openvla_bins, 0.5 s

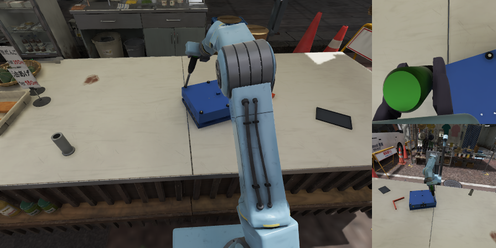R 51 -302 795, -33 -2 94, 94 0 34, 30. Base. Camera 607, 0 -70 -72

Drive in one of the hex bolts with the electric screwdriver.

128 128 128 128 128 128 0 128 128 128
